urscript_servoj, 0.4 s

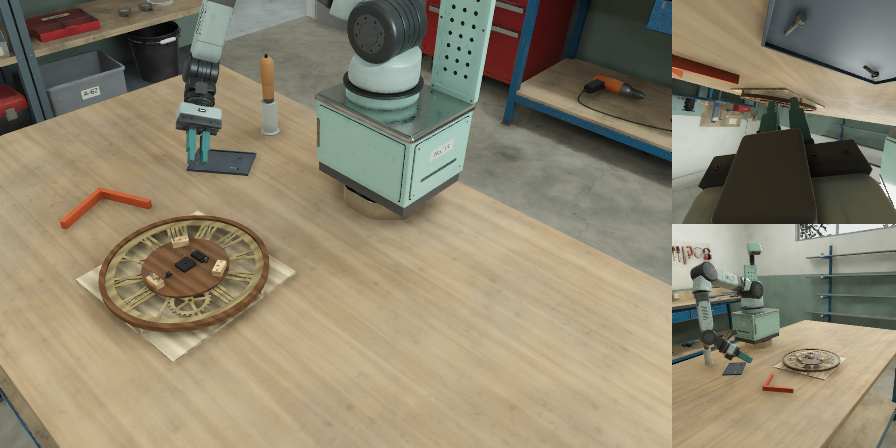R joints 86 67 18 101 36 52 2, 267 -335 62, 55 60 -58, -83 45 -32, 18. Camera 889 698 791, -57 -54 -62, -70 71 2
servoj([1.4941, 1.1776, 0.3119, 1.7568, 0.6290, 0.9063, 0.0409])
rq_move(207)

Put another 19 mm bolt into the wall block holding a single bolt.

servoj([1.5352, 1.1851, 0.2841, 1.7500, 0.7123, 0.9122, 0.1404])
